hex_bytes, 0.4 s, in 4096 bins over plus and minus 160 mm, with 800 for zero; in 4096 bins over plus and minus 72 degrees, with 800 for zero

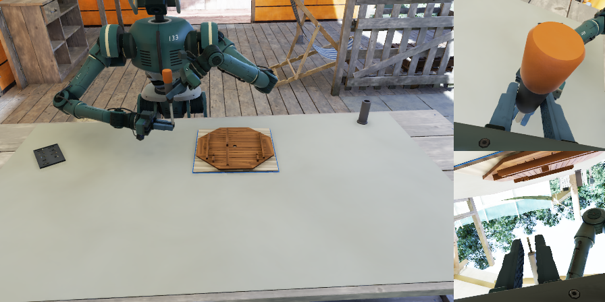R -226 662 1174, 99 10 -13, 13 0 99, 15. L -216 524 1173, -78 60 -17, -21 0 98, 29. Base. Camera 793, -1 55 83, 100 1 0

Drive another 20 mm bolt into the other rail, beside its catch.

8067FE78F800807800E32800800800800800800FFF800800800
